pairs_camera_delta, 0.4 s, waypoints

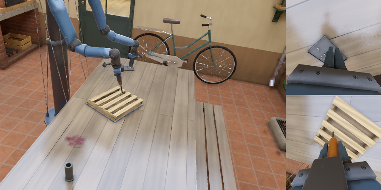R -172 -118 1710, 8 68 73, 8 72 -69, 30. L -119 -297 2315, -23 85 48, -59 27 -76, 7. Base. Camera 1065, 12 -84 -54

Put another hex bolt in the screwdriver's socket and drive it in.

R: position x=-24 y=+44 z=-82 rotation rx=-8.8 ry=-16.8 rz=-8.2 grip=-29 | L: position x=-5 y=-21 z=+52 rotation rx=+9.0 ry=-11.7 rz=-6.2 grip=+1 | base forward=+0 left=+0 turn_left=+0.0
